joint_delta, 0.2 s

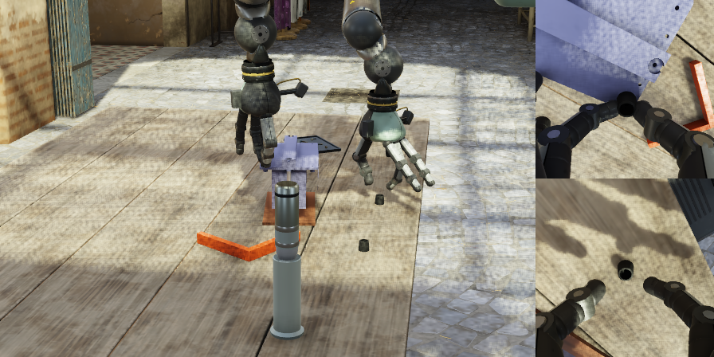R joints 66 18 -112 110 -70 -32 31, 308 -54 50, 0 0 -100, -87 50 0, 34, tips 0 -27 145, 23 102 129, 0 25 146, -23 103 129. L joints 83 23 -108 87 -68 -3 95, 516 103 132, -5 -3 -100, -50 87 0, 9, tips 0 16 144, 23 -78 145, 0 -11 145, -23 -78 144. Torso joints 844. Camera 193 1647 568, 19 -94 -29, -98 -20 -1

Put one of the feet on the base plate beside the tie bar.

R500500500500500500500501t500500500m500500500r500499500 L499500500500501500500507t500503500i500496498m500495501r500496498
